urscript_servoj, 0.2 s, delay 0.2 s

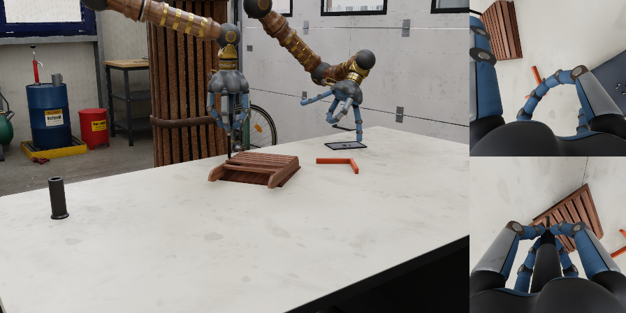R joints 52 94 -109 123 84 -72 25, 549 -215 937, -2 0 -100, 70 71 -1, 22, tips 0 -21 178, 21 -1 178, 0 21 178, -21 0 179. L joints 80 45 -87 112 80 -90 7, 558 242 883, 0 -59 -81, -93 30 -22, 0, tips 0 7 162, 136 0 166, 1 -7 162, -134 0 166. Torso joints 359. Base. Camera 1903 -1074 1266, -81 53 -27, 55 84 -2
servoj([0.9136, 1.6421, -1.9044, 2.1396, 1.4669, -1.2580, 0.4323]) # right
rq_move(226) # right
set_thumb([0.000, -0.021, 0.178]) # right
set_index([0.021, -0.001, 0.178]) # right
set_middle([0.000, 0.021, 0.178]) # right
set_ring([-0.021, 0.000, 0.179]) # right
servoj([1.3918, 0.7822, -1.5265, 1.9474, 1.3934, -1.5751, 0.1278]) # left
rq_move(255) # left
set_thumb([0.000, 0.007, 0.162]) # left
set_index([0.136, 0.000, 0.166]) # left
set_middle([0.001, -0.007, 0.162]) # left
set_ring([-0.134, 0.000, 0.166]) # left
set_torso([0.359])
set_base([0.000, 0.000, 0.0000])

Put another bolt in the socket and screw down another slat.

servoj([0.9110, 1.6212, -1.9302, 2.1278, 1.4366, -1.2439, 0.4334]) # right
rq_move(241) # right
set_thumb([0.000, -0.020, 0.178]) # right
set_index([0.020, -0.001, 0.178]) # right
set_middle([0.000, 0.020, 0.178]) # right
set_ring([-0.020, 0.000, 0.179]) # right
servoj([1.3629, 0.6474, -1.4996, 1.9206, 1.4867, -1.5046, 0.3300]) # left
set_thumb([0.000, 0.003, 0.159]) # left
set_index([0.140, 0.000, 0.162]) # left
set_middle([0.001, -0.006, 0.162]) # left
set_ring([-0.137, 0.000, 0.165]) # left
set_torso([0.357])
set_base([0.000, 0.000, 0.0004])
